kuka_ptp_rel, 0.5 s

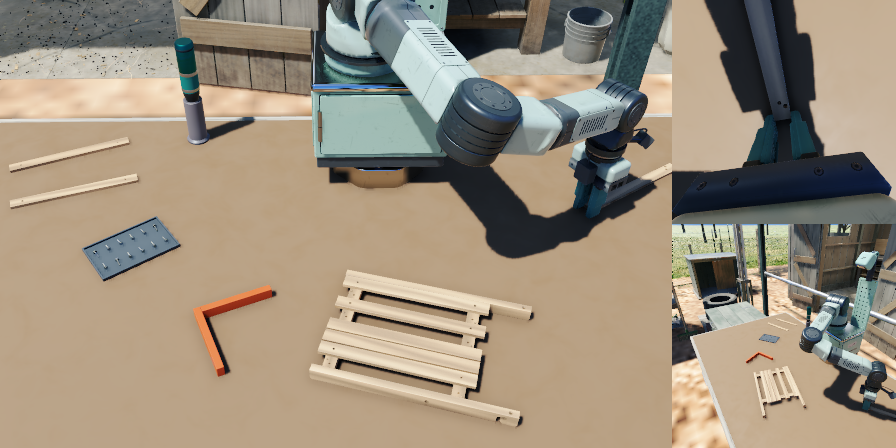R joints -19 98 74 106 77 -77 6, 166 390 13, 0 0 -100, 85 52 0, 21. Camera 1209 -91 915, -74 0 -67, 1 100 0

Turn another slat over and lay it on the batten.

PTP_REL {A1 -0.67, A2 -2.27, A3 1.07, A4 0.40, A5 2.30, A6 -1.43, A7 -1.13}
GRIP(18.1)
